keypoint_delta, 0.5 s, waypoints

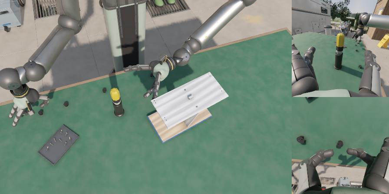R -465 832 397, -3 100 -2, -81 -4 -58, 30, tips 0 -25 129, 23 103 129, 0 23 131, -23 103 129. L -23 701 464, -83 1 -56, -56 -1 83, 126, tips 0 76 145, 23 -108 124, 0 -74 146, -23 -102 129. Base. Camera 1634, 2 87 49, 100 -2 0

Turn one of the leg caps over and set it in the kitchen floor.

R497522502479500511530501483t500500501m500500500r500499500 L500500500501500500501500500t500501500i500497493m500500500r500500500 B500500500
